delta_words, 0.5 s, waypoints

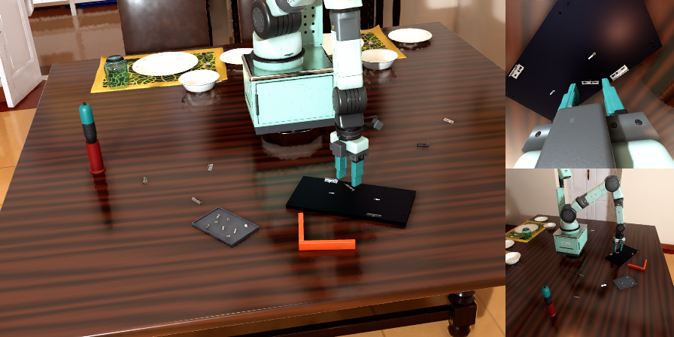R 197 901 1534, 0 100 0, -61 0 79, 46. Camera 947, -3 49 87, 100 6 0

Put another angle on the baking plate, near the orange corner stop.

R right 1 down 10 away 1 cw 10
